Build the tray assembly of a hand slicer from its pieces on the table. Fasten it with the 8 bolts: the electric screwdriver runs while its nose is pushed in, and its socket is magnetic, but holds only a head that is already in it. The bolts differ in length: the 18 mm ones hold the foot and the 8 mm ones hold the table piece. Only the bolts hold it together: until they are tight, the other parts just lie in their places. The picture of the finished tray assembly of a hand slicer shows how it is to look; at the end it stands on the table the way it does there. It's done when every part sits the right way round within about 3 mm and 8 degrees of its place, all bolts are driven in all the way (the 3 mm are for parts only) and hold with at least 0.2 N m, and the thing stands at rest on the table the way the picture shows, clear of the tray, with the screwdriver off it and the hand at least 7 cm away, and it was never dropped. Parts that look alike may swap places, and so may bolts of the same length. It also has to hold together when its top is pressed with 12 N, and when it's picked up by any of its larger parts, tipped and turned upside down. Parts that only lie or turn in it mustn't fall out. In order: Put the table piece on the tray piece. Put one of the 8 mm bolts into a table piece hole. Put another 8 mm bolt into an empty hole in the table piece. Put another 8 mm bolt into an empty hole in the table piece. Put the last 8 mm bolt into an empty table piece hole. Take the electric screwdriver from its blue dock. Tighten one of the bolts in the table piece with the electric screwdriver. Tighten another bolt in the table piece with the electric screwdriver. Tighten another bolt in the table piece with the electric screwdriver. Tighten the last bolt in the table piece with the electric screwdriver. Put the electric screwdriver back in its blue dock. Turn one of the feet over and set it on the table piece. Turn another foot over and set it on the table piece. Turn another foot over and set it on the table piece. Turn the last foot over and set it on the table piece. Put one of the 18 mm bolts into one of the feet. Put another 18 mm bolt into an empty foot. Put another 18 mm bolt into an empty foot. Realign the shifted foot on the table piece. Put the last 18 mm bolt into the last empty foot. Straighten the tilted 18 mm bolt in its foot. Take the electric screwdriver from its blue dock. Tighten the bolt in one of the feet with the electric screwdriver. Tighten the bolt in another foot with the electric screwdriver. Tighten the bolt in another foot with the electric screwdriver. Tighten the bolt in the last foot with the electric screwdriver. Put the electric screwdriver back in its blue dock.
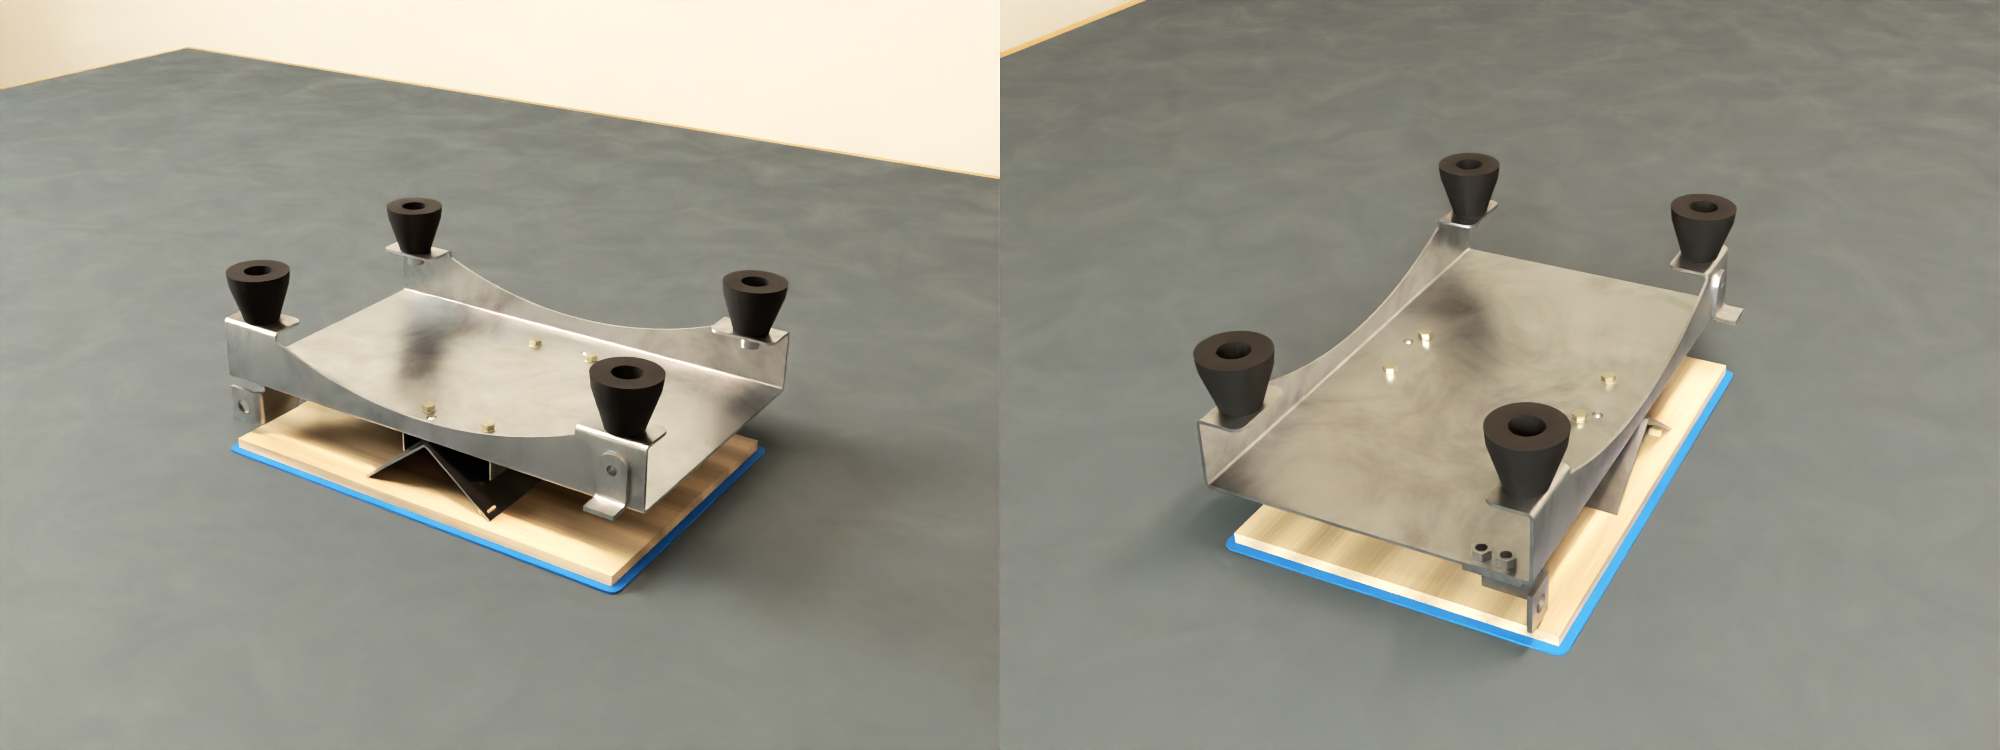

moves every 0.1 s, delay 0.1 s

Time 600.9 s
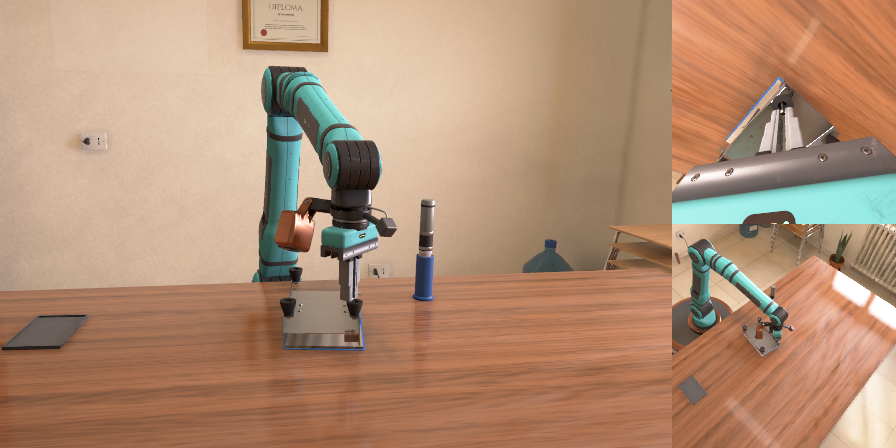C512 R507580482500600500443500418006

R499493501507498510500
R500494500512497516500
R502495499515496521500
R503495499517495524500
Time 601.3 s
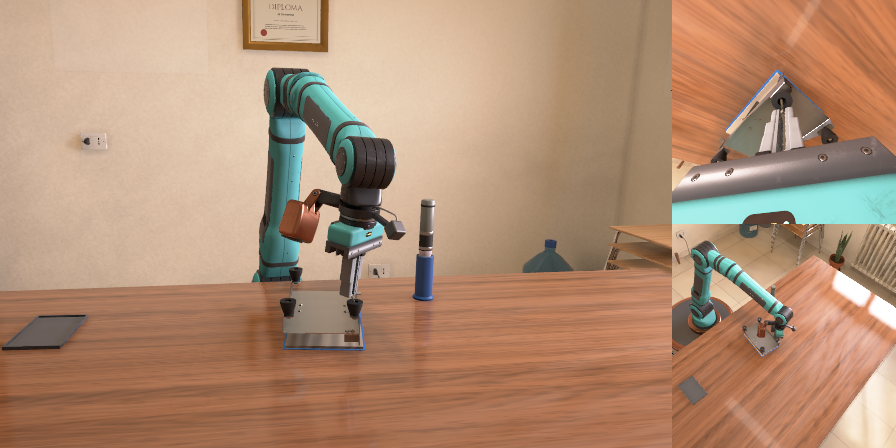C512 R506578482490599507444500417006

R503496498517495525500
R502496499515495523500
R502497499512496519500
R502498500509497514500
